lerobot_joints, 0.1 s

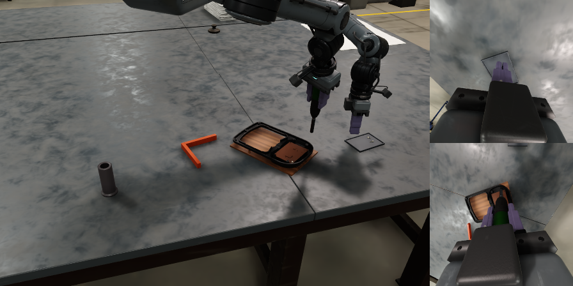R joints 87 15 -108 94 -52 4 99, 437 52 235, -7 35 -93, 93 -32 -19, 31. L joints 54 32 -77 60 -63 -20 -49, 539 250 54, 6 -6 -100, -38 92 -8, 2. Torso joints 539. Base. Camera 659 -967 758, -40 73 -56, 88 48 0
{"right_j1.pos": 87.1, "right_j2.pos": 14.9, "right_j3.pos": -107.8, "right_j4.pos": 93.8, "right_j5.pos": -52.3, "right_j6.pos": 4.0, "right_j7.pos": 99.5, "right_grip.pos": 33, "left_j1.pos": 53.6, "left_j2.pos": 31.6, "left_j3.pos": -76.8, "left_j4.pos": 60.2, "left_j5.pos": -62.7, "left_j6.pos": -19.7, "left_j7.pos": -48.8, "left_grip.pos": 2, "t1.pos": 538.6, "forward.pos": 0.0, "left.pos": 0.0, "turn_left.pos": 0.0}

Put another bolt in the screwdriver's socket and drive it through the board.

{"right_j1.pos": 82.9, "right_j2.pos": 17.3, "right_j3.pos": -106.4, "right_j4.pos": 90.0, "right_j5.pos": -45.0, "right_j6.pos": 7.6, "right_j7.pos": 93.6, "right_grip.pos": 0, "left_j1.pos": 52.2, "left_j2.pos": 35.2, "left_j3.pos": -78.1, "left_j4.pos": 66.4, "left_j5.pos": -58.1, "left_j6.pos": -18.8, "left_j7.pos": -55.9, "left_grip.pos": 0, "t1.pos": 541.5, "forward.pos": 0.0, "left.pos": 0.0, "turn_left.pos": 0.0}
